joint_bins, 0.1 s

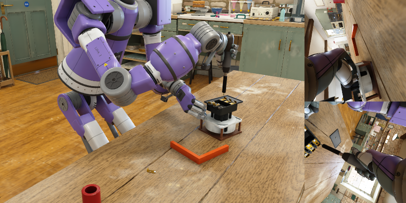R joints 80 24 -40 102 92 -61 -115, 541 78 1022, 66 67 -34, -73 68 -10, 0, tips 64 97 79, 21 34 79, 6 30 68, -11 29 66. L joints 30 9 -46 120 -31 -56 -34, 472 -12 815, 80 36 -48, -43 90 -2, 0, tips 17 -41 106, 19 -50 107, 6 -45 62, -10 -43 56. Torso joints 380. Base. Camera 883 -948 1254, -53 77 -36, 82 57 0

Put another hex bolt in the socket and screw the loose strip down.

128 128 127 128 126 128 128 0 128 128 128 128 128 128 128 128 128 128 128 128 128 128 128 128 128 128 128 0 128 128 128 128 128 128 128 128 128 128 128 128 128 128 128 128
